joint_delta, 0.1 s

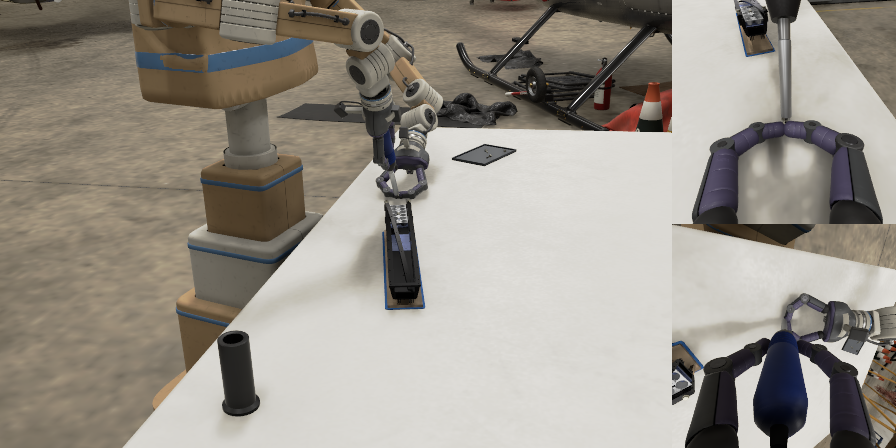R joints 90 23 -103 89 -52 16 59, 395 -63 121, -12 48 -87, -15 85 50, 26, tips 0 -22 146, 0 20 146. L joints 38 26 -69 79 -31 6 122, 386 1 6, 15 -85 -50, -98 -18 0, 0, tips 0 7 130, 0 -5 130. Torso joints 495. Base. Camera 1042 -1380 558, -47 80 -37, 87 49 -6

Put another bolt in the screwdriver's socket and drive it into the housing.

R500500500500500500500485t500517494i500477490 Lt500499500i500506495
